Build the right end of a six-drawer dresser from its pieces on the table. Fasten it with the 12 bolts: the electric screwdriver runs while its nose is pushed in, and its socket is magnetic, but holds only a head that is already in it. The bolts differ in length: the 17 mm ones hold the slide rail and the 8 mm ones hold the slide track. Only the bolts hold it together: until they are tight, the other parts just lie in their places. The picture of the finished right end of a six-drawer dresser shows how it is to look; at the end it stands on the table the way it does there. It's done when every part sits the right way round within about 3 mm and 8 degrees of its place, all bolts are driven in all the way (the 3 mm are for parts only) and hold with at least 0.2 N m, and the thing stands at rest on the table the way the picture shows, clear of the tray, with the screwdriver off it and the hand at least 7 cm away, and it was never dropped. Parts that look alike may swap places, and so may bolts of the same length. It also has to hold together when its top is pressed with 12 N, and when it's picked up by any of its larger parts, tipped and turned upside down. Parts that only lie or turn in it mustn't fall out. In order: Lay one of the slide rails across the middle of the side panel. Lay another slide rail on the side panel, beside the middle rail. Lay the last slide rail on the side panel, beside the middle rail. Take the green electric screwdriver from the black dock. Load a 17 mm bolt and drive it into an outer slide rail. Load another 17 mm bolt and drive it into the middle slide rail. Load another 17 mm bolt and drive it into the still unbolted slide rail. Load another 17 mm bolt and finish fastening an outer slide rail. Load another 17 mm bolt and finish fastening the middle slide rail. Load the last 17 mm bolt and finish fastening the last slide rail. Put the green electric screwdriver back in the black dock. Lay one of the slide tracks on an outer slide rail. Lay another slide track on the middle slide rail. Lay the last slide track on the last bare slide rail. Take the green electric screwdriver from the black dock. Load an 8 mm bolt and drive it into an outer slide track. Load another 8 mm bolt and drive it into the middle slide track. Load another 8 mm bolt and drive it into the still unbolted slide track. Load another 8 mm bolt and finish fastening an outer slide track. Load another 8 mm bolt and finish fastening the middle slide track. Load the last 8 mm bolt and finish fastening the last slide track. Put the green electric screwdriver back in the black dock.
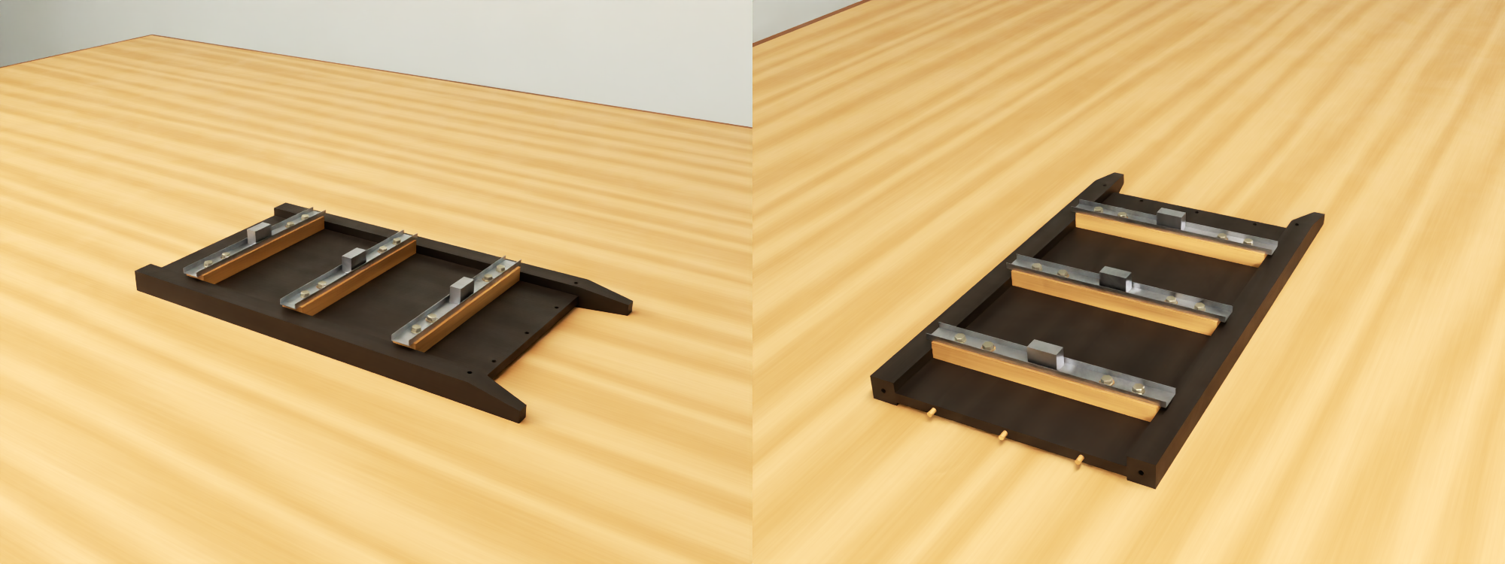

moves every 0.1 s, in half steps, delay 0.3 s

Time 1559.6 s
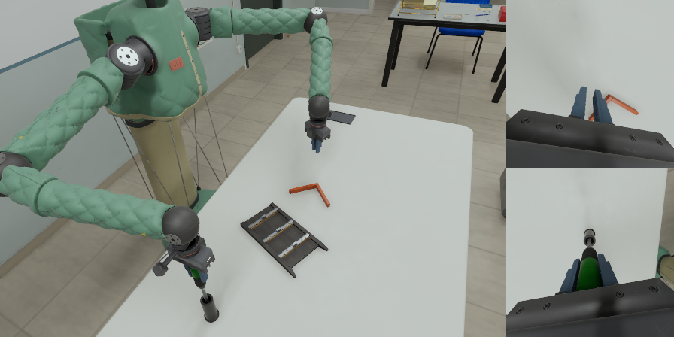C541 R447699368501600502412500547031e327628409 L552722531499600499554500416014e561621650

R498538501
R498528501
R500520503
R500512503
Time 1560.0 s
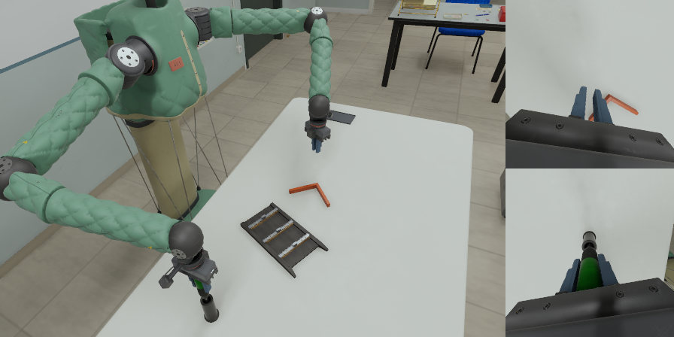C541 R447712368501600502412500547031e328632409 L552722531499600499554500416014e561621650

R500504503
hold
hold
hold
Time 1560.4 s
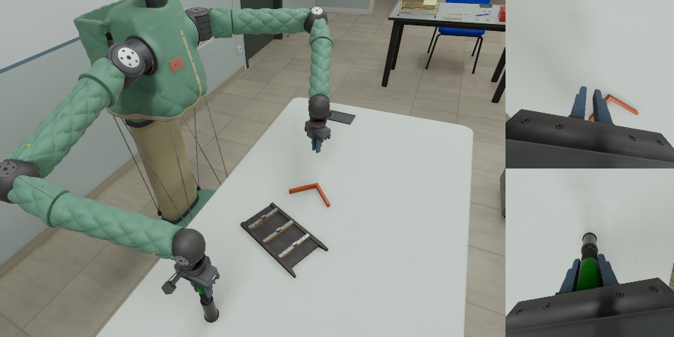C541 R447718368501600501412500547031e329634409 L552722531499600499554500416014e561621650

hold
Re514536502
hold
R497498502
hold
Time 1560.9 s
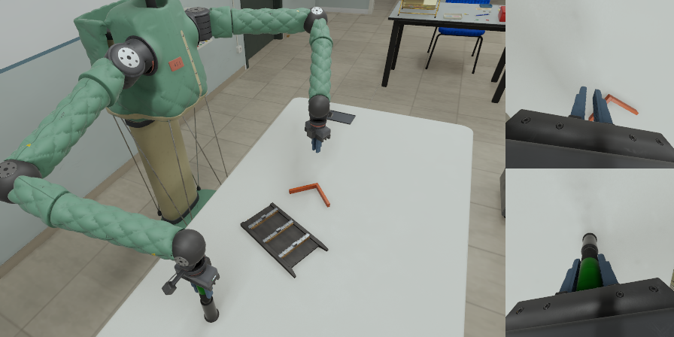C541 R447718368501600501412501547031e329634409 L552722531499600499554500416014e561621650

R498498504500500500529
hold
hold
hold
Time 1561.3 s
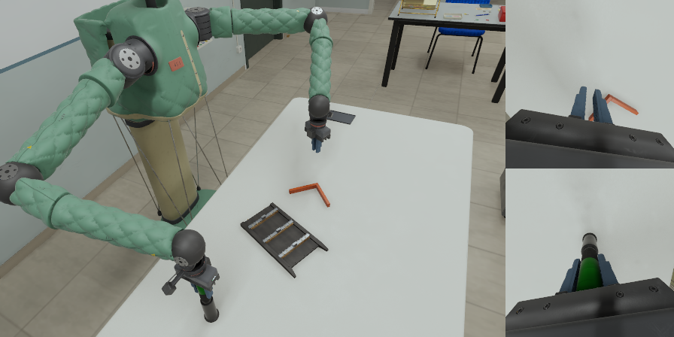C541 R447718368501600501412501547031e329636409 L552722531499600499554500416014e561621650

R498494501
R501482502
R501464502
R500442503
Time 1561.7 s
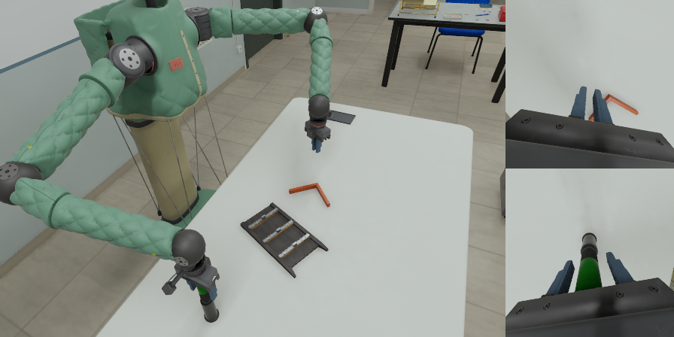C541 R447719368501600501412500547060e329636409 L552722531499600499554500416014e561621650

R496424505
R495416506
R496412505
R498426504
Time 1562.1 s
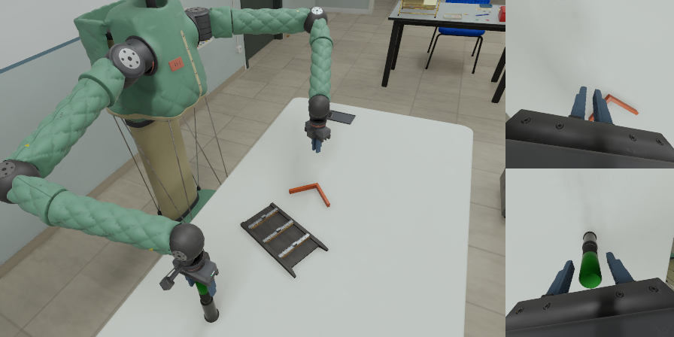C541 R447711368501600501412500547060e328634409 L552722531499600499554500416014e561621650

R500442503
R498466501
R498484501
hold
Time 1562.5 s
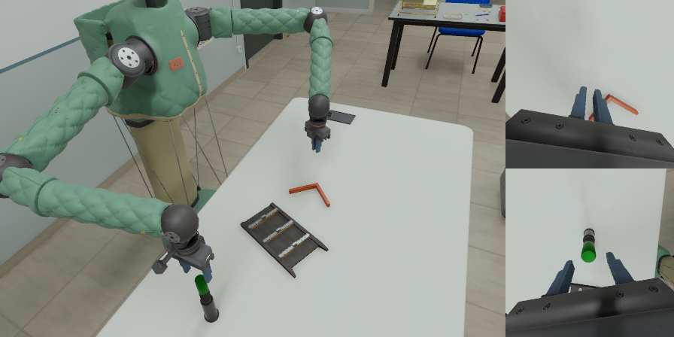C541 R447695368501600501411501547060e326629409 L552722532499600499554500416014e561621650

hold
hold
hold
hold
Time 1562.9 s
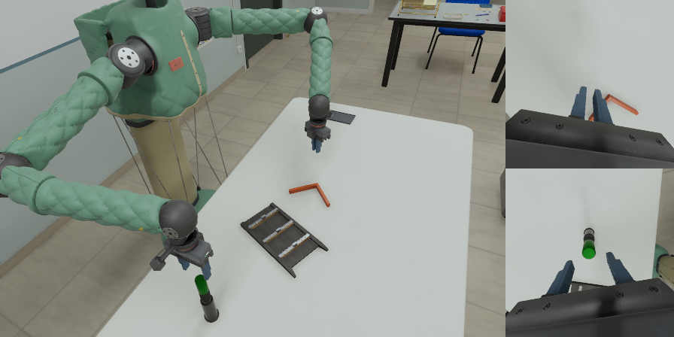C541 R447692368501600502412500547060e326628409 L552722531499600499554500416014e561621650

hold
hold
hold
hold
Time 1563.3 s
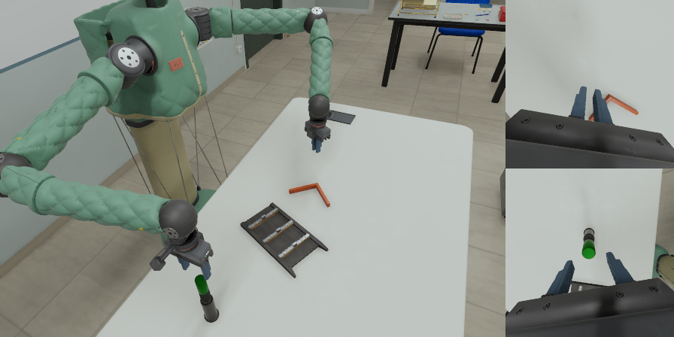C541 R447692368501600501412500547060e326628409 L552722531499600499554500416014e561621650

hold
hold
hold
hold
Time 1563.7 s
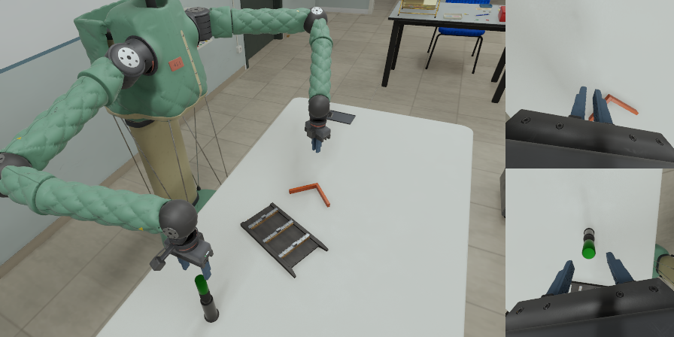C541 R447692368501600501412500547060e326628409 L552722531499600499554500416014e561621650

done
